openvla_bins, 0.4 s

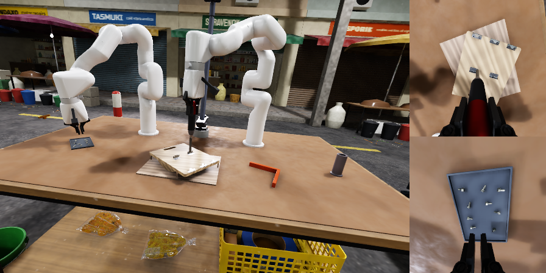R -641 -38 974, -6 86 51, -86 21 -46, 8. L -50 -112 776, -7 95 31, -47 24 -85, 30. Camera 391, 7 -95 -32

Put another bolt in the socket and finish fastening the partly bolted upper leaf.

101 143 144 123 147 154 26 128 128 128 128 128 128 44
